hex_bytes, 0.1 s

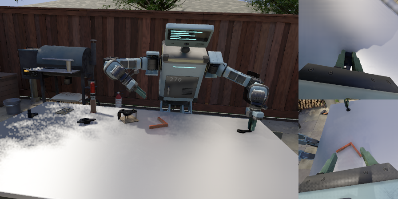R -19 321 1207, 77 63 -1, 2 -5 -100, 72. L 675 496 1162, 0 100 0, 14 0 -99, 20. Base. Camera 522, 1 28 96, 100 -5 0

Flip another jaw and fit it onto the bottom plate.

84680B82F7F585081057C7FA7FD7CB800800800FFF800800800
